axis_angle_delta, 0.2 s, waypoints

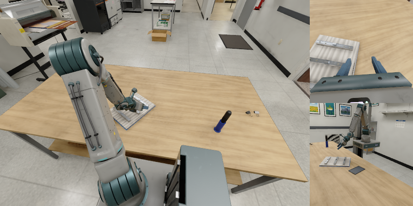R 121 -480 138, -35 -58 -73, -92 34 18, 62. Base. Head -80 47. Camera -62 71 785, 12 -67 -73, -98 -17 0

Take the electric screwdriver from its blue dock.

position: -5.2 0.0 1.3; rotation: 0.91 -0.16 0.39 6.4
base: 0.0 0.0 0.0
